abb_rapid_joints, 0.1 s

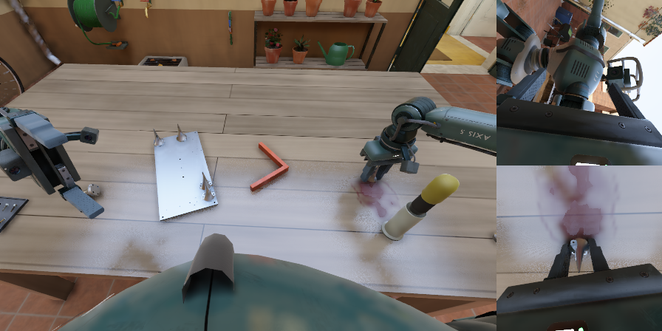R joints 74 69 -91 93 -97 74 -156, 445 -407 15, 0 0 -100, -2 100 0, 32. L joints 64 65 -73 101 -8 96 7, 309 191 273, -64 -76 6, 18 -8 98, 110. Torso joints 331. Base. Camera 107 -10 497, 66 -8 -75, -13 -99 0
T_ROB_R: MoveAbsJ [73.8,68.5,-91.4,92.6,-97.1,74.0,-156.0], vmax, fine, tool0;
T_ROB_R: g_MoveTo 31.8;
T_ROB_L: MoveAbsJ [64.3,65.3,-73.0,100.9,-8.5,95.8,6.9], vmax, fine, tool0;
T_ROB_L: g_MoveTo 110.0;
Set_torso [331.2];
Set_base [0.0,0.0,0.0];

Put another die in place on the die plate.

T_ROB_R: MoveAbsJ [74.2,68.8,-91.2,93.0,-96.9,74.7,-156.0], vmax, fine, tool0;
T_ROB_R: g_MoveTo 25.0;
T_ROB_L: MoveAbsJ [64.3,65.0,-73.0,100.8,-8.5,95.6,7.0], vmax, fine, tool0;
Set_base [0.0,-0.1,0.0];
